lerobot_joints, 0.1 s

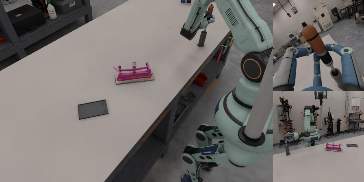R joints 28 44 108 -115 78 -45, 377 -479 222, -1 -100 0, -50 1 -87, 20, tips 0 -16 141, 23 15 144, -10 0 138. Torso joints 253. Base. Camera -14 779 836, 42 -55 -73, -80 -60 -1
{"j1.pos": 28.4, "j2.pos": 44.5, "j3.pos": 108.4, "j4.pos": -115.0, "j5.pos": 77.7, "j6.pos": -45.4, "grip.pos": 14, "thumb_x.pos": 0.0, "thumb_y.pos": -16.1, "thumb_z.pos": 140.9, "index_x.pos": 23.3, "index_y.pos": 15.2, "index_z.pos": 144.4, "middle_x.pos": -10.5, "middle_y.pos": -0.4, "middle_z.pos": 137.9, "t1.pos": 253.0, "forward.pos": 0.0, "left.pos": 0.0, "turn_left.pos": 0.0}

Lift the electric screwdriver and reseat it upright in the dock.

{"j1.pos": 28.3, "j2.pos": 44.4, "j3.pos": 108.4, "j4.pos": -115.0, "j5.pos": 77.7, "j6.pos": -45.5, "grip.pos": 4, "thumb_x.pos": 0.0, "thumb_y.pos": -8.3, "thumb_z.pos": 136.9, "index_x.pos": -8.7, "index_y.pos": -9.7, "index_z.pos": 117.5, "middle_x.pos": 6.5, "middle_y.pos": 12.6, "middle_z.pos": 133.9, "t1.pos": 253.1, "forward.pos": 0.0, "left.pos": 0.1, "turn_left.pos": 0.0}
